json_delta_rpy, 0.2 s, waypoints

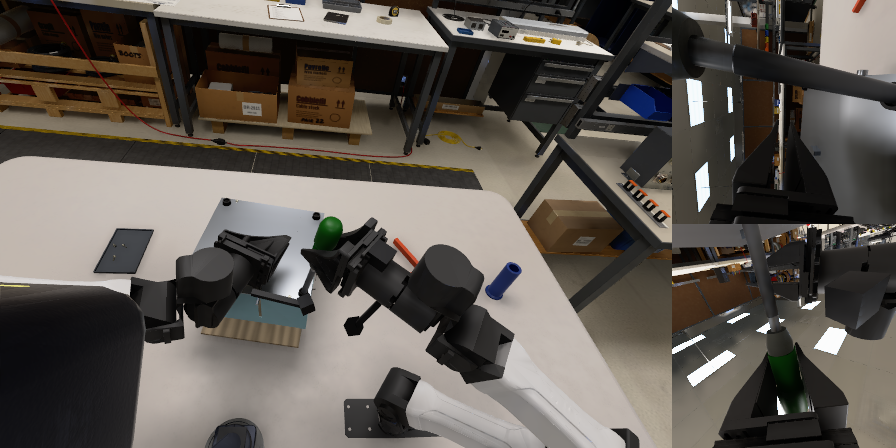R 207 -112 1102, 62 78 9, -78 62 -2, 29. L 283 -64 1024, 93 -35 -9, -3 17 -98, 14. Camera -126 -86 1497, 70 -11 -71, -4 -99 12

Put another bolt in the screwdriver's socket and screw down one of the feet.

{"right": {"position": {"x": 2.9, "y": 4.0, "z": 0.4}, "rotation": {"roll": -1.4, "pitch": 2.0, "yaw": -0.3}, "grip": 0.26}, "left": {"rotation": {"roll": -0.1, "pitch": 0.0, "yaw": 0.0}}}
